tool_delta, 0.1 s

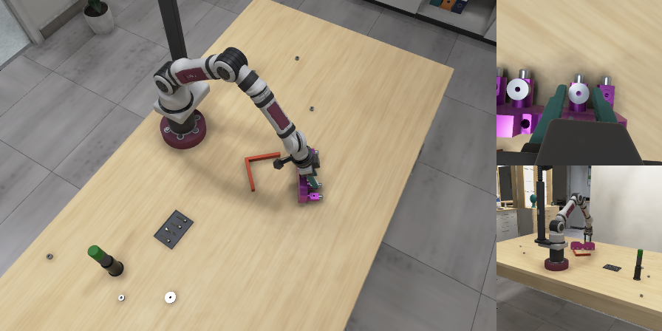R 223 1099 575, 38 93 -1, -2 0 -100, 35. Camera 1158, 0 87 50, 100 0 0

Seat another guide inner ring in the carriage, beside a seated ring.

R504505474499500502500
